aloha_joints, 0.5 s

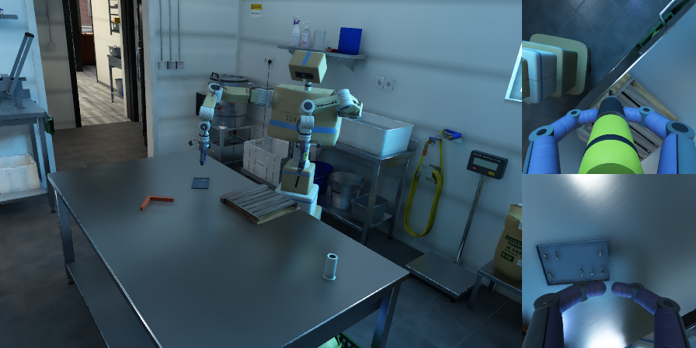R joints 105 60 -128 85 -64 9 -80, 377 -501 90, 0 -1 -100, -97 -25 0, 6, tips 0 -12 130, 0 11 131. L joints 113 -4 -119 67 -70 31 -7, 455 89 210, 0 0 -100, 98 21 0, 24, tips 0 22 130, 0 -18 130. Torso joints 502. Base. Camera 2304 412 894, -89 -26 -37, -30 95 7
[1.971, -0.069, -2.072, 1.168, -1.222, 0.546, -0.115, 0.19, 0.000, 0.022, 0.130, 0.000, -0.018, 0.130, 1.836, 1.055, -2.242, 1.481, -1.124, 0.149, -1.404, 0.05, 0.000, -0.012, 0.130, 0.000, 0.011, 0.131, 0.502, 0.000, 0.000, 0.000]

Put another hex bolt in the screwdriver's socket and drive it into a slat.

[1.972, -0.066, -2.072, 1.169, -1.222, 0.546, -0.118, 0.07, 0.000, 0.003, 0.119, 0.000, 0.011, 0.108, 1.837, 1.053, -2.241, 1.482, -1.124, 0.149, -1.401, 0.05, 0.000, -0.011, 0.130, 0.000, 0.011, 0.131, 0.502, -0.001, 0.003, -0.221]
